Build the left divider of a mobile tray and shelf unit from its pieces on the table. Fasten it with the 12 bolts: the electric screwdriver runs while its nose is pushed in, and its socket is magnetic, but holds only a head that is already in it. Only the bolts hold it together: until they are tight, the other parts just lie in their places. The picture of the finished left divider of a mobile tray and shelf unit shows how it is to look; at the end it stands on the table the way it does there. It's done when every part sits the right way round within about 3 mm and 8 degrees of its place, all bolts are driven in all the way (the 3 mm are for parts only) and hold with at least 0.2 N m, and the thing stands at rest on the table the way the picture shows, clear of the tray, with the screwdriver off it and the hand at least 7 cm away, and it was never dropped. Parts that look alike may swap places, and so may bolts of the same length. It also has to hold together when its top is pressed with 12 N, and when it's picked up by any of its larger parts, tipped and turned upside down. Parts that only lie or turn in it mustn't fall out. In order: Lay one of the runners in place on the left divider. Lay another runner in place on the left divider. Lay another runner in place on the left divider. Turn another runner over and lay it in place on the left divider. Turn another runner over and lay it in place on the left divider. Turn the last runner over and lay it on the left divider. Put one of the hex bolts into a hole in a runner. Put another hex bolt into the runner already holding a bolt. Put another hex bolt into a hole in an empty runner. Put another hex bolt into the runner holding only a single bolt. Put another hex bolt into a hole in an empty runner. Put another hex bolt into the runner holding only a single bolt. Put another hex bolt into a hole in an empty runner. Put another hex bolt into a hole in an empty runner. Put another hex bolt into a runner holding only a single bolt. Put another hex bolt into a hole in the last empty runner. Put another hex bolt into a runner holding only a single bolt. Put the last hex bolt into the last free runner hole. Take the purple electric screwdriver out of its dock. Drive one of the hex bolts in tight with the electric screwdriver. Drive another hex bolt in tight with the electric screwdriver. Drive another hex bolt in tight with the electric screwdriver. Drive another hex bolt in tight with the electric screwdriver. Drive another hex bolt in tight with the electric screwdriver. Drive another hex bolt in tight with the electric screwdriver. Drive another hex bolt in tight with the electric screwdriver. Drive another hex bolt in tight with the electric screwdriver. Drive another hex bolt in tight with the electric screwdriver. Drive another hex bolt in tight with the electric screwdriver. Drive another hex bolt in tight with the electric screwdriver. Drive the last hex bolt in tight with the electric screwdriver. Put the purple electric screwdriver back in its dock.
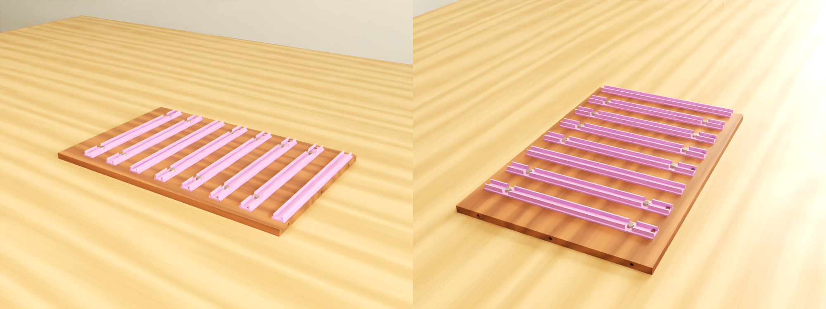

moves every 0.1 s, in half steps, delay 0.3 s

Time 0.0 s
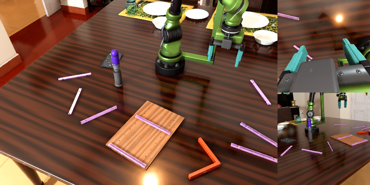C543 R580641442500600500409500541094e545575511

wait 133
R500500500500500500460
R504502494500496500460
R513504487500488500460
R526502472500474500500
R541498454500460500460
R554498439500446500460
R563500428500436500500
R565508426500432500500
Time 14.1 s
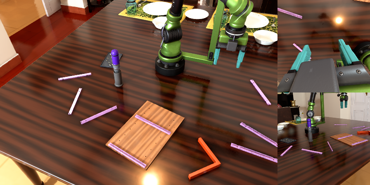C543 R584641438500600500404500528067e546576507

R563516428498434500500
R556532433498438498500
R548548441500446498500
R539568452500458500500
R534586464498468500500
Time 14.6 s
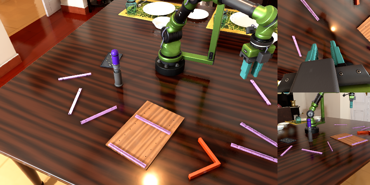C543 R600643419499600500404500471035e557587486

R528598474498476500500
R517600479498482500500
R513602485498486498500
R513604489500490498500
R510598493500490500500
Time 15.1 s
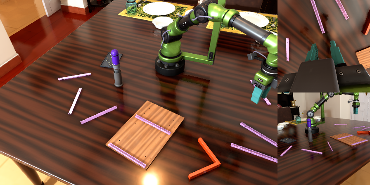C543 R609664409499600501419500442035e565600472

R508586493500492500500
R506566494498494500500
R504544494498496500500
R504522496
R502508498
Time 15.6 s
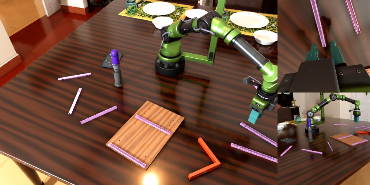C543 R612689406499600501425500434035e567610466

hold
hold
hold
hold
hold
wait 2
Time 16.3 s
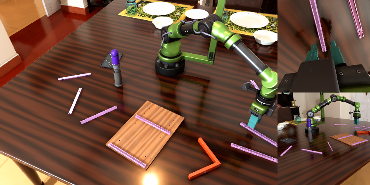C543 R613694406499600500425500433035e568612464

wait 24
R502502500500498500494
R504510498
R508522497
R514534495500500500497
R516540493
R514542495
R510536497
R504524498
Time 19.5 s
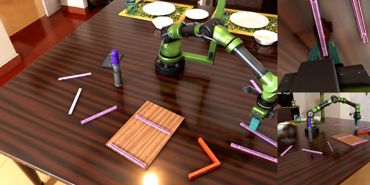C543 R615699405499600500426500433026e570616463

R500512498500500498500
hold
hold
hold
R500500500500500500494
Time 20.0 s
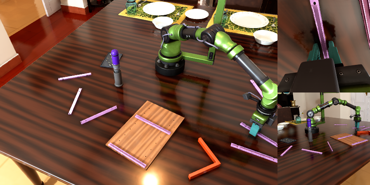C543 R617706404500600500426500433026e572621461

hold
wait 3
R500500500500500500494
hold
R500502500500500500495
hold
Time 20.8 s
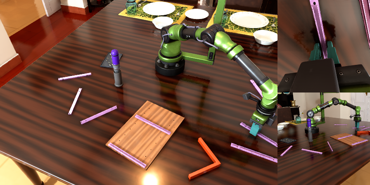C543 R617706404500600500426500433015e572621461

R500500500500500500495
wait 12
R500494500
R498486500
R492476501
R478470505500498500500
R459464513
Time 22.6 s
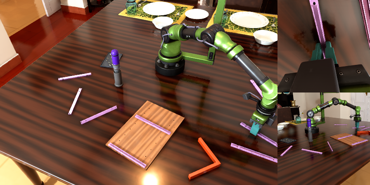C543 R617705404500600500426500433013e571621461

R440466522500496500500
R422472529502496500500
R408480532502494502500
R404488530
R404494528500494500500
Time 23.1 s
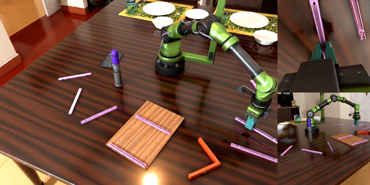C543 R608697407501600500427500431013e565610464

R402498528502494500500
R398500530502494500500
R398500530500496500500
R398500528500496502500
R402500528502494502500
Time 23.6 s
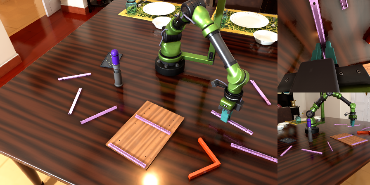C543 R583694414500600500431500428013e550596471

R402498528502494500500
R402500528500494500500
R402502530500494500500
R400504532500494502500
R400506534500496502500
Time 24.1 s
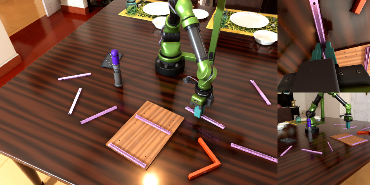C543 R557694422500600501434501424013e537588479

R400506536500496500500
R404506534502494500500
R418510529
R434512524500496500500
R455510517
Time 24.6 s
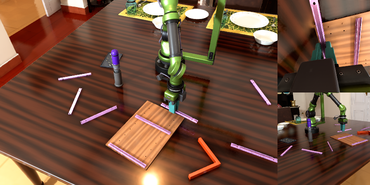C543 R533695429500600500438500422013e527585487

R473506510
R488502503
hold
R500500500
hold
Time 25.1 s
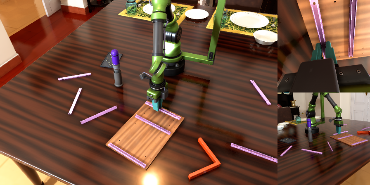C543 R515698436501600500441501419013e521584490

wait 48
R500506498
R500514498
R500518498500498500500
R498518498
R498514498
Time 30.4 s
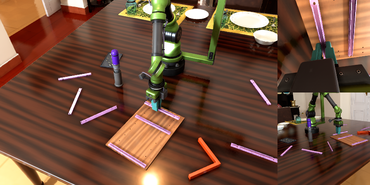C543 R514698436501600500441501419013e520585489

hold
hold
R500500500
hold
hold
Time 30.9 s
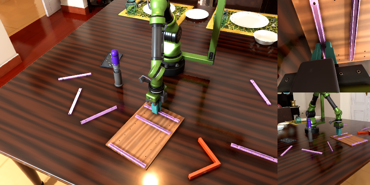C543 R514702435501600500441501419013e519586487

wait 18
R500502500
R500504500
hold
R500502498
R500504498
R498504500
R498504500
hold
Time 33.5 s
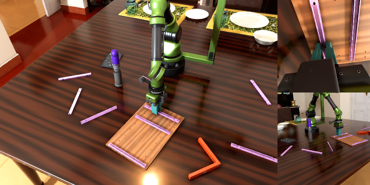C543 R514703435501600500441501419013e519587486

hold
hold
R502502498
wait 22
R500500498
R500496498
R500494498
R500494500
hold
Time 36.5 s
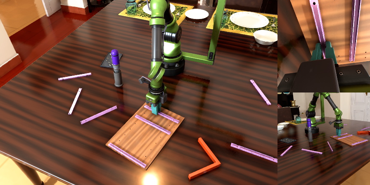C543 R514703435501600501441501419013e519587486

hold
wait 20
R502500502
R502502502
hold
R500504500
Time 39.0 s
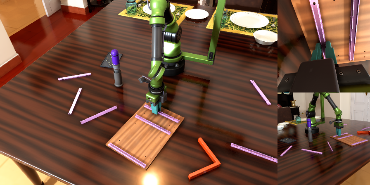C543 R514702435501600500441501419013e519587486

R498504500
R498504502
R500504502
R502504502
R502504500
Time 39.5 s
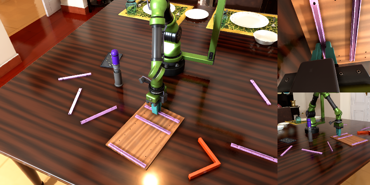C543 R514703435501600500441501419013e519587486

hold
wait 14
R502502500502500500514
R502502500502500500508
hold
hold
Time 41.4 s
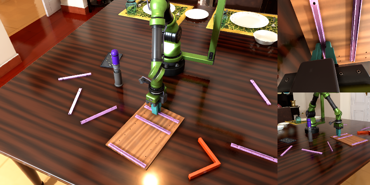C543 R514704436500600500441500419013e519587486

hold
hold
hold
R500498500
R500492500500500500509
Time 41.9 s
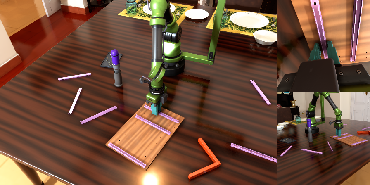C543 R514704436500600501442501419021e519587486

R500482500
R500478500
R500484500
hold
R500498500
hold
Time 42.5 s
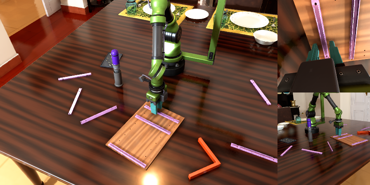C543 R514701436500600501442501419030e520586488

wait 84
R498498500
R494490500500506500500
R482482499500516500504
R466474500500530500500
R448470503500548500500
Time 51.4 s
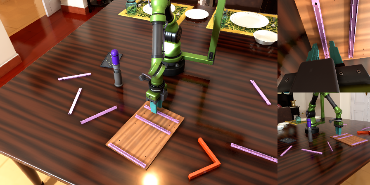C543 R514699436500600501441501419030e520585488

R432468506500564500500
R423474507500574500500
R422484505500578500500
R420492505500580500500
R418498505500580500500
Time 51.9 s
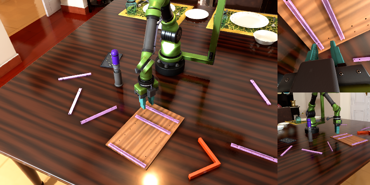C543 R501692436501600501414501450034e519584492

R417502507500580502500
R419504509500580502500
R421506509500580502500
R419508509500580500500
R423510507500574500500
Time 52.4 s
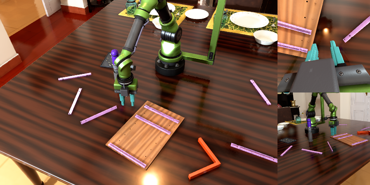C543 R480691438501600500402501521034e515586490

R431512508500566500500
R446512505500554500500
R462508504500538502500
R478504501500522502500
R490502499
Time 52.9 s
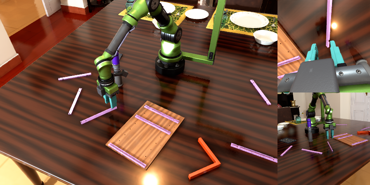C543 R460693440501600500437500578034e508592485

hold
hold
hold
hold
hold
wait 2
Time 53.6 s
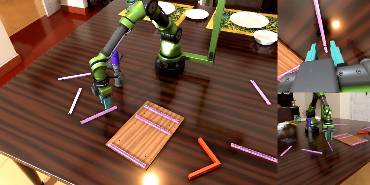C543 R456694440500600500448500586034e506595483

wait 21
R498502498500500500494
R492506496
R485514491
R477526489
R473532486
R479534489500498500494
R487530491
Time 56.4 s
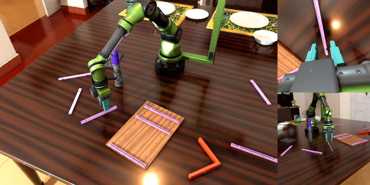C543 R454696439500600500448500586028e504596481

R494520496
R498510498
hold
hold
R500500500500500500494
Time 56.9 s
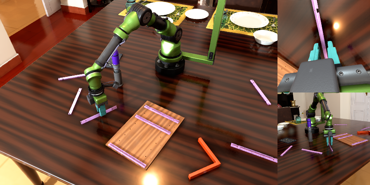C543 R450703437501600501448500585022e500603478

hold
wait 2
R500500500500500500494
hold
R500500500500500500497
hold
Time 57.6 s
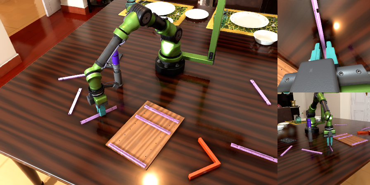C543 R450704437501600500448500585016e499603478

R500500500500500500497
hold
hold
R500502500500500500504
hold
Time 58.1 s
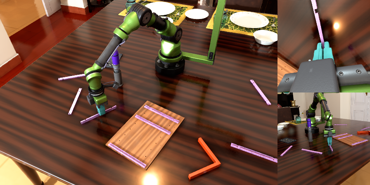C543 R450704436501600500448500585006e499603478

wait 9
R500500500502502502500
R500498500506502504500
R502498500512500507500
R500498498521500513500
R500498496529500518500
R502498496535500520500
R502498498535500522500
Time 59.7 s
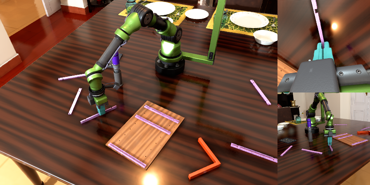C543 R450703437498600505448495585006e501604476

R502500498535500520500
R502500498529500518500
R502500498521500513500
R500500500513500509500
hold
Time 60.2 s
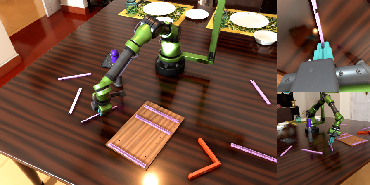C543 R450703436480592533452461579006e510612464

hold
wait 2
R500500500500498500515
R500500500500500500506
hold
R500500500500500498500
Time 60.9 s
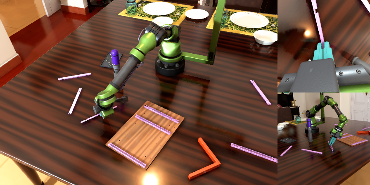C543 R450703436474586543456450574006e513617460

hold
hold
hold
hold
R500496498
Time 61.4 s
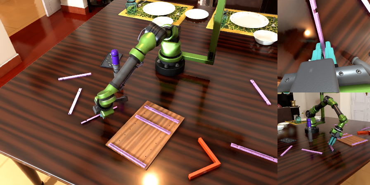C543 R450703436475587543455450574012e513617460

R502492496
R504488494500500500523
R506490496496500498500
R506492500488500495500
R508492504477500487500
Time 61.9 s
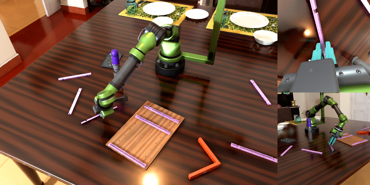C543 R450702435475587543455450574012e513616460

R516488507465500478500
R519484509458500473500
R521484511456500473500
R515486511463500478500
R512488507475500484500
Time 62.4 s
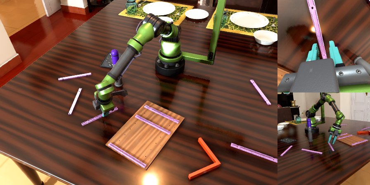C543 R453700436483594529451467580035e511607467

R508494504487500491500
hold
R500500500
hold
hold
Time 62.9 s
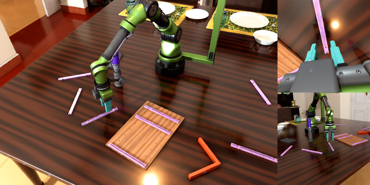C543 R457696438500600501448499585035e506596480

hold
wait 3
R500500500498500500500
hold
hold
hold
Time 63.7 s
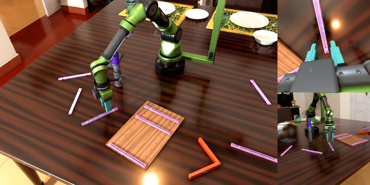C543 R457696438500600501448500585035e506596480

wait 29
R498502500500500500494
R494508498
R492518496
R490530493
R489536491
R490534493500498500500
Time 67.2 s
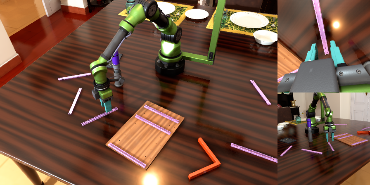C543 R456697438500600500448500585035e505597480

R494524496
R496516498
hold
R500502500500500500503
R500502500500500500494
